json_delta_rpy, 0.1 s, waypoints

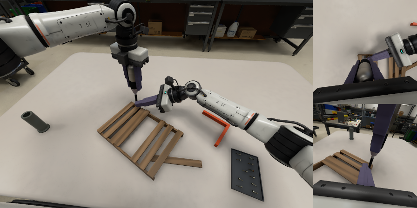R 534 137 67, 5 89 -46, 100 -5 0, 0. L 559 148 159, 1 0 -100, -40 -92 0, 36. Base. Head 6 48. Camera 148 9 509, 66 7 -74, 11 -99 0

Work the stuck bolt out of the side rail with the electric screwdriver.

{"right": {"position": {"x": -4.8, "y": 6.6, "z": -5.9}, "rotation": {"roll": 1.7, "pitch": -0.3, "yaw": 0.5}}, "left": {"position": {"x": -0.4, "y": -0.8, "z": 0.1}, "rotation": {"roll": -0.7, "pitch": 0.1, "yaw": 0.0}, "grip": 0.00}, "base": {"forward": 0.3, "left": 0.0, "turn_left": 0.0}}
